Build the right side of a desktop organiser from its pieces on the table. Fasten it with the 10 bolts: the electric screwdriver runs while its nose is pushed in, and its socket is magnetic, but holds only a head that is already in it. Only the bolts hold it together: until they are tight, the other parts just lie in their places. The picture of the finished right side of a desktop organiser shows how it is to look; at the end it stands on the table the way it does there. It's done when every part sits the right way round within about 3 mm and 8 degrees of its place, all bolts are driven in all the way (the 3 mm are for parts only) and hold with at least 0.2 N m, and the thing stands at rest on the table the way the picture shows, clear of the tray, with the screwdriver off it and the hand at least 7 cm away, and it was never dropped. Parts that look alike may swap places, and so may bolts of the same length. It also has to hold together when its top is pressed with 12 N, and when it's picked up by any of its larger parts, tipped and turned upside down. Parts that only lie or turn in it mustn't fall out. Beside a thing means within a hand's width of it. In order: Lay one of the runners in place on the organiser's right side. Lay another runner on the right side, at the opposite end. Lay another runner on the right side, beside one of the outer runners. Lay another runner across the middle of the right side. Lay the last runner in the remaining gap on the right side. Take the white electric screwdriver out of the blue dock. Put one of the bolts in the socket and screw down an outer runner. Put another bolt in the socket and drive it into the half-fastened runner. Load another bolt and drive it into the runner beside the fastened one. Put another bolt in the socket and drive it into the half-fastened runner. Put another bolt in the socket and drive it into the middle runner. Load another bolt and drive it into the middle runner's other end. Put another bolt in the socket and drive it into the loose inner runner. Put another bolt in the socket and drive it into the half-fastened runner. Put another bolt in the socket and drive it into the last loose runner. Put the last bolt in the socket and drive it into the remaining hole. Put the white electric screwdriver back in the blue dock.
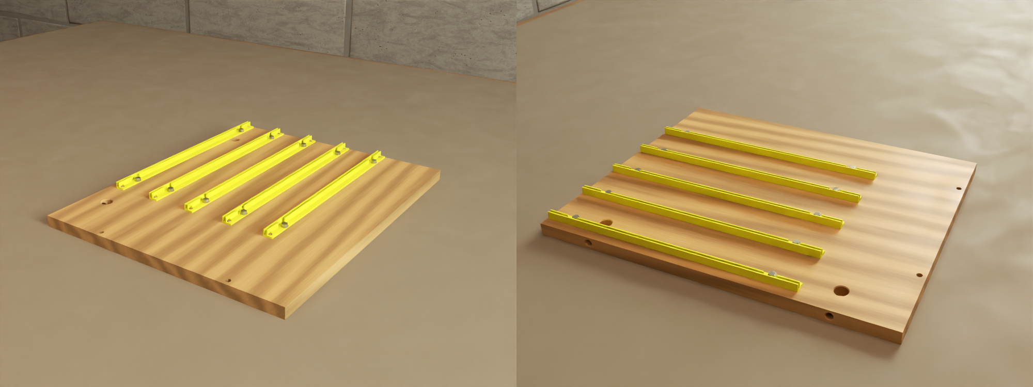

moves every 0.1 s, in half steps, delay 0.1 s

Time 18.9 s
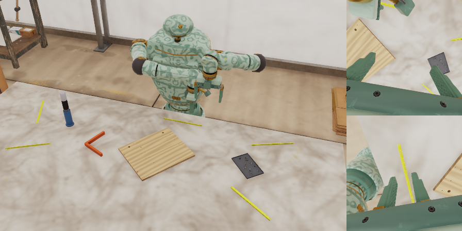C538 R531790629500600500470500405030e461729647 L547746594501600499595499470110e608712625

R502568501500500500493e504550495
R503572500
R501568498500500500495
R500554500
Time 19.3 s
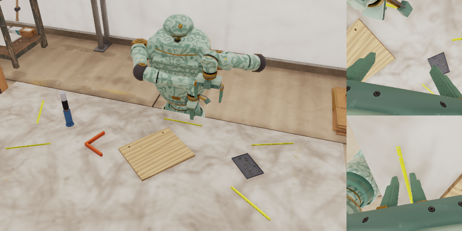C538 R531805629500600501470501405018e462740646 L547746594501600499595499470110e608712625

R499538502
R499522502
R499512502
hold
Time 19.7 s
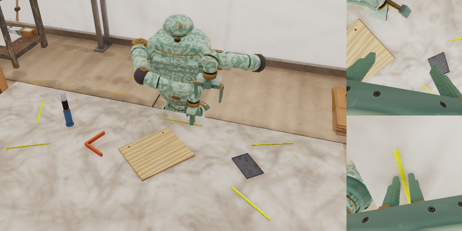C538 R531813629500600501470501405018e462743646 L547746594501600499595499470110e608712625

hold
R502498501500500500493
hold
R499500502500500500496
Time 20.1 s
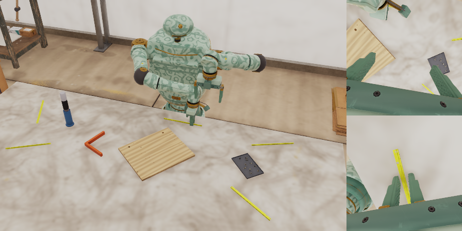C538 R531813629500600501470501405012e462744646 L547746594501600499595499470110e608712625

R499500502
R500498500500500500497
R502498501
hold
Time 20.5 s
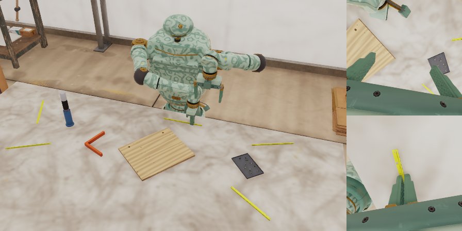C538 R531813629500600501470501405003e462744646 L547746594501600499595499470110e608712625

hold
hold
R499498502500500500504
hold
hold
R500500500
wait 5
R502488501
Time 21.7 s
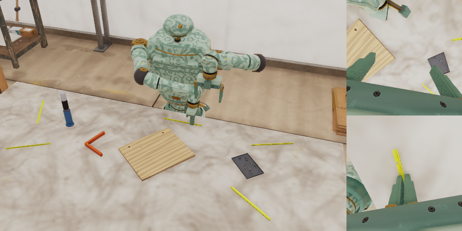C538 R531813629500600501470501405004e462744646 L547746594501600499595499470110e608712625

R502476501
R500456500
R497440498
R486436495500512500500
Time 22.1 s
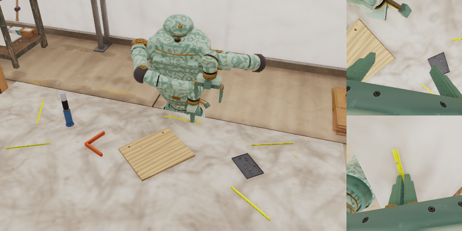C538 R531807629500600501470501405004e462740646 L547746594501600499595499470110e608712625

R473446490500526500500
R452466477500544500500
R432484467500560500500
R422494461500572500500
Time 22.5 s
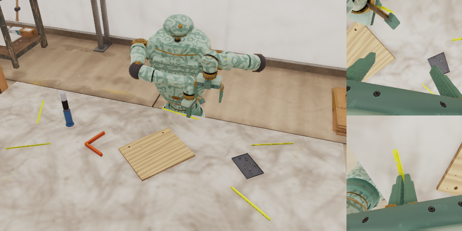C538 R522797625500600500443501418004e453734646 L547746594501600499595499470110e608712625

R420498460502576501500e436514502
R420500460502576501500
R418500459500576503500
R418500459499576502500
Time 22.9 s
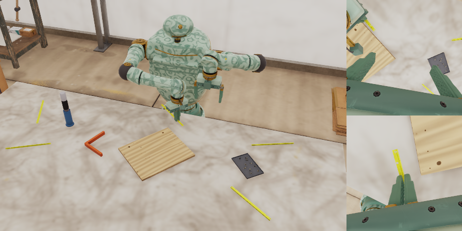C538 R505797616500600501408501460004e440737647 L547746594501600499595499470110e608712625

R417500460499576502500
R418500459499576502500
R418500459500578500500
R418500459500578500500
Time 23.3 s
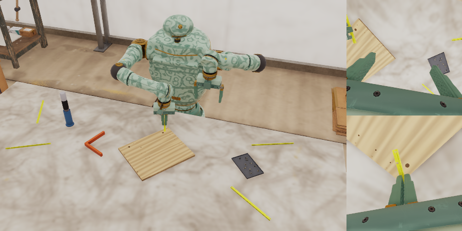C538 R488797607501600501401500516004e429739649 L547746594501600499595499470110e608712625

R418500459500576500500
R418500459499576502500
R420500460499576502500
R429506464500566500500
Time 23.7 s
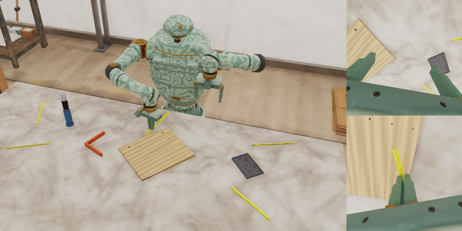C538 R472798599500600500420500560004e423740652 L547746594501600499595499470110e608712625

R440516473500554500500
R463528482499534502500
R482538491499516502500
R494536498
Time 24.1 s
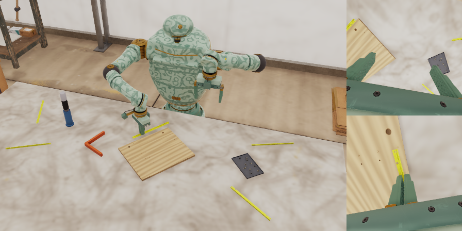C538 R462803594500600500446500584004e420744653 L547746594501600499595499470110e608712625

R499526502
R500512503500500500500
hold
hold
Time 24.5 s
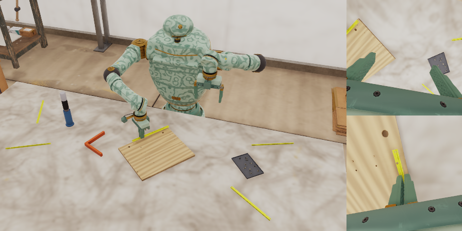C538 R461807594500600500446500584004e420747653 L547746594501600499595499470110e608712625

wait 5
R500500500
hold
R502504501
R502508501
R502512501
R503512500
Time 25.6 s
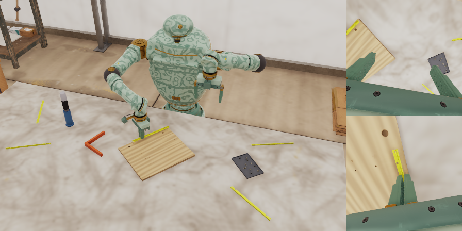C538 R462808594500600500446500584004e420747653 L547746594501600499595499470110e608712625

R502510501
R502508501
hold
hold
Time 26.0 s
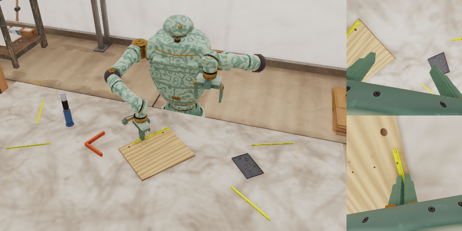C538 R462810594500600500446500584004e421749653 L546746594501600499595499470110e608712625

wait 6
R500500500
R500498500
R499496502
R499498502
R497500500
R498502499
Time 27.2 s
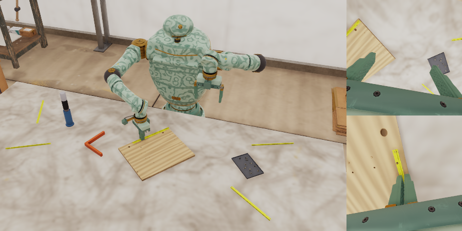C538 R462810594500600500446500584004e421749653 L547746594501600499595499470110e608712625

R500504500
hold
hold
hold
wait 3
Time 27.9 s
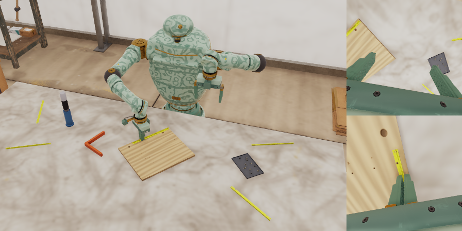C538 R462811594500600500446500584004e421749653 L547746594501600499595499470110e608712625

hold
R500500500500500500514
R500500500500500500510
hold
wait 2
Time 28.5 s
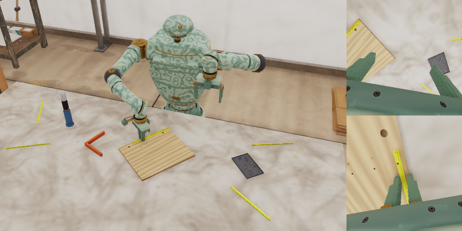C538 R462811594500600500446500584014e421749653 L547746594501600499595499470110e608712625

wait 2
R500492503
R500482503498500499511
R499460502
R500436500500500500515
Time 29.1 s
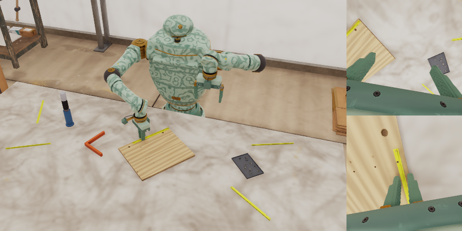C538 R462809594501600500446501584025e420748653 L547746594501600499595499470110e608712625

R502422501
R503418502
R502426501
R502438501
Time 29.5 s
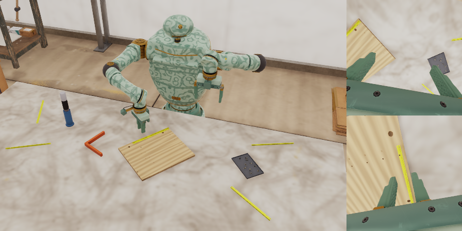C538 R462791594501600500446501584030e420737653 L547746594501600499595499470110e608712625

R499460502
R499480502
hold
hold
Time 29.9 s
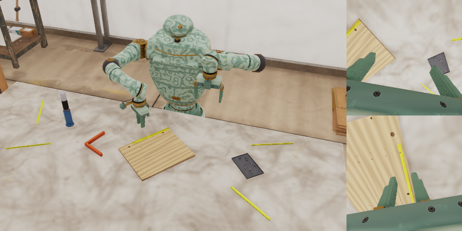C538 R462786594501600500446500584030e420734653 L547746594501600499595499470110e608712625

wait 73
B500501501
B502508510
B506521526
B510535544
